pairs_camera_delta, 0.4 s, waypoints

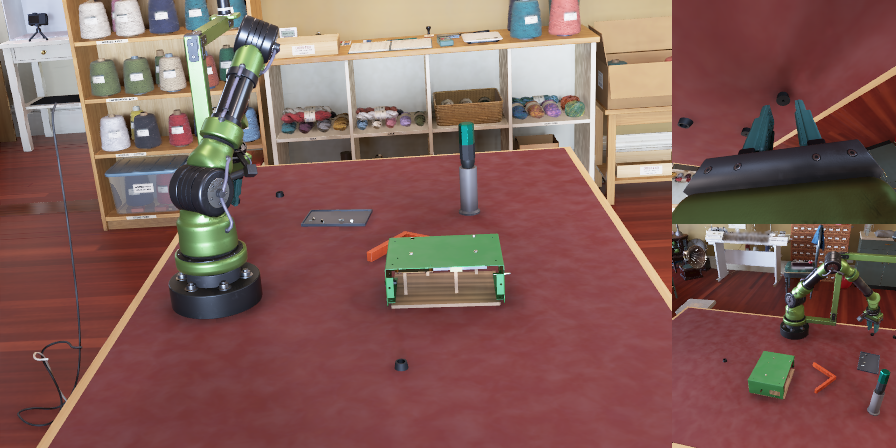R -255 -51 2079, -14 83 53, -69 31 -66, 32. Camera 680, -8 -94 -34

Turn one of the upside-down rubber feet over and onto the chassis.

position x=+5 y=+29 z=+8
